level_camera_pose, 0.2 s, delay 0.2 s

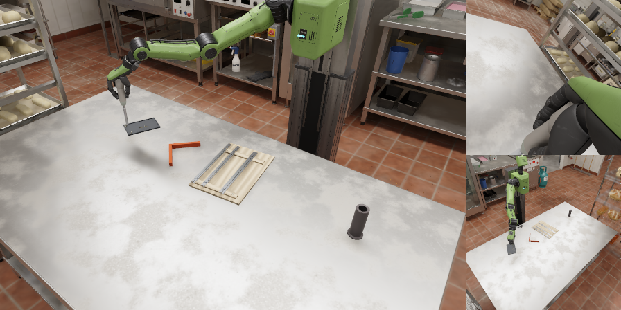R -471 658 1318, -3 100 2, -100 -3 1, 21, tips 15 21 124, 23 57 125, 6 57 125, -11 43 56. Base. Camera 845, 0 59 81, 100 0 0
R382665580497600502400497501021t500500500i500500500m500500500r500500500 B500500500

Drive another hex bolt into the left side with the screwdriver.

R382657580498600502400498501006t500519496i498491496m500492495
